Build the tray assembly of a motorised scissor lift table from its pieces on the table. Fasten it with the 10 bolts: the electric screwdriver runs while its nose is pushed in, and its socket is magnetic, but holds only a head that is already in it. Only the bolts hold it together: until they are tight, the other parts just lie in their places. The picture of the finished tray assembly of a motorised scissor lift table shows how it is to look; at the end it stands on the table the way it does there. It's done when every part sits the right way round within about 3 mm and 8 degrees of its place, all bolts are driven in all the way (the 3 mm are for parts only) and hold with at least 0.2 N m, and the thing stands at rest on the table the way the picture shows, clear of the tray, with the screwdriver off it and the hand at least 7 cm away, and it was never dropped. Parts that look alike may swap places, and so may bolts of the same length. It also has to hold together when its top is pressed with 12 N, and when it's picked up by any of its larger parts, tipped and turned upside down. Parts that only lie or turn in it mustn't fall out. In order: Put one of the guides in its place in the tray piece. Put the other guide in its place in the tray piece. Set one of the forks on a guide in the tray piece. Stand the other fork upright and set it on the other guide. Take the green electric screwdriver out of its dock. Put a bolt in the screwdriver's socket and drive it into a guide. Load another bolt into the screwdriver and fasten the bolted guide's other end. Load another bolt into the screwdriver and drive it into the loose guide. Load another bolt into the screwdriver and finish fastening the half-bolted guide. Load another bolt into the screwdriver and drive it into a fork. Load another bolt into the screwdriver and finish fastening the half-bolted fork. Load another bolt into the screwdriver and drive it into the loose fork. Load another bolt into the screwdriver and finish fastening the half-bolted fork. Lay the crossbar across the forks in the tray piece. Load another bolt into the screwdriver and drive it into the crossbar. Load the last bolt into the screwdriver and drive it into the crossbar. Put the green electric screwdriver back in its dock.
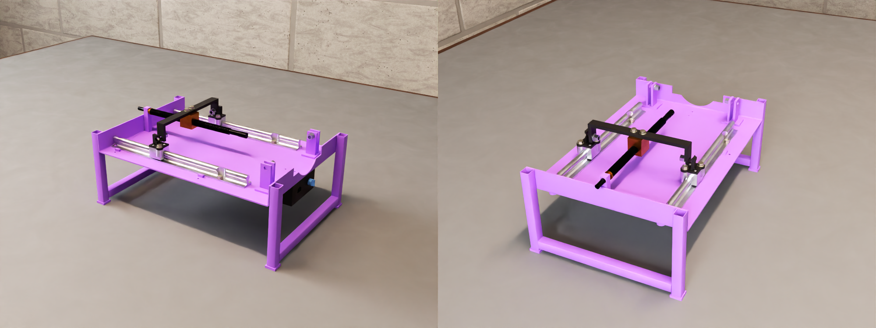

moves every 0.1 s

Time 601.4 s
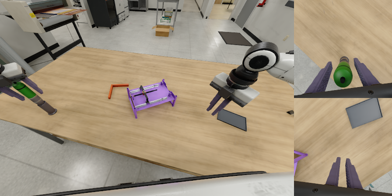C550 R580602313499600500550500414016e634543262 L355602339486598516582502557066e374533253 E495550

L500474501
L500470501
L501468500
L501469499
L500472499
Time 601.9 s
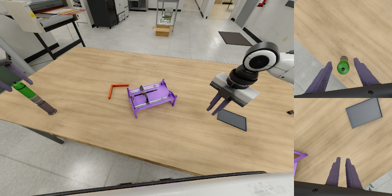C550 R580602313499600500550501414016e634543262 L355585339486598517582502557066e375528254 E495550

L500476500
L501483500
L501489500
L500495500
hold
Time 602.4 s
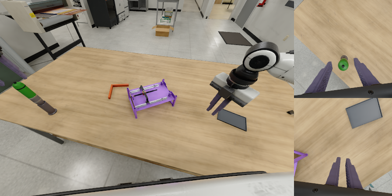C550 R580602313499600500550501414016e634543262 L356578339486598516582502557066e376525255 E495550

hold
L500500500
hold
hold
hold
